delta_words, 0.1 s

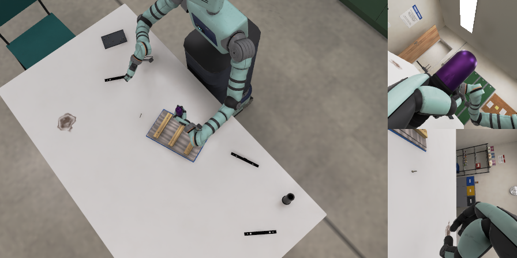R -458 1756 964, -58 81 5, -24 -11 -96, 4, tips 15 28 91, 15 51 92, 5 37 62. L -149 1701 760, 2 -17 99, 99 15 0, 0, tips 31 -52 87, 16 -28 63, 4 -27 62. Base. Camera 1909, -4 94 34, 100 5 0

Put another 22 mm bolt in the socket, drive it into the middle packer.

R right 0 close 1t500501500i500500500m500500500 L right 0 tipaway 0t498489493i502490479m500489486 B500500500
